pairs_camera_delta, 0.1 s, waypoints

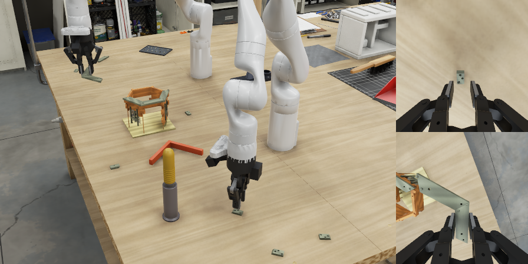R -391 -224 1551, 1 87 50, -100 1 1, 22. L 112 178 1211, 0 86 51, 41 -47 78, 30. Camera 827, 0 -86 -51

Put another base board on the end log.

R: position x=+65 y=-4 z=+4 rotation rx=+0.3 ry=+22.2 rz=+12.7 grip=-22 | L: position x=+0 y=-1 z=+0 rotation rx=+0.2 ry=+0.6 rz=+0.4
